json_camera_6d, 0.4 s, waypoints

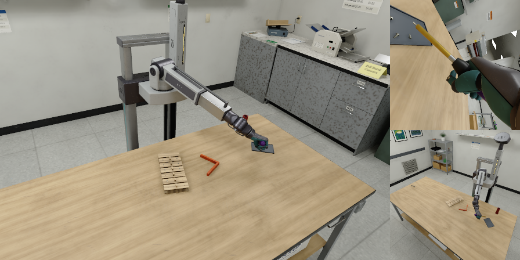R 408 135 1593, 21 97 13, 96 -23 16, 0, tips 35 65 101, 19 31 74, 5 29 74, -8 26 68, -20 28 67. Base. Camera 1815, 6 -83 -55
{"arm": {"position": [0.408, 0.135, 1.593], "rotation": [-0.184, -0.092, 0.979, 0.960, -0.229, 0.159], "gripper": 0.000, "thumb": [0.035, 0.065, 0.101], "index": [0.019, 0.031, 0.074], "middle": [0.005, 0.029, 0.074], "ring": [-0.008, 0.026, 0.068], "little": [-0.020, 0.028, 0.067]}, "base": [0.000, 0.000, 0.000]}

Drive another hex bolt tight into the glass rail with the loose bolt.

{"arm": {"position": [0.324, 0.135, 1.550], "rotation": [-0.157, -0.026, 0.987, 0.988, -0.007, 0.157], "gripper": 0.000, "thumb": [0.032, 0.068, 0.101], "index": [0.020, 0.030, 0.068], "middle": [0.005, 0.029, 0.074], "ring": [-0.009, 0.026, 0.064], "little": [-0.017, 0.029, 0.053]}, "base": [0.000, 0.000, 0.000]}
